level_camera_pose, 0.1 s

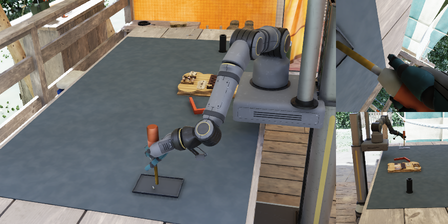R -91 693 1106, -53 38 76, -80 8 -60, 0, tips 58 79 65, 17 26 67, 4 21 56. Base. Camera 831, -2 46 89, 100 4 0
R477673526447538576420508440000t500500500i500500500m500500500 B500500500

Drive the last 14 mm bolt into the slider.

R477674524446537576420506440000t497501502i501499493m500503494
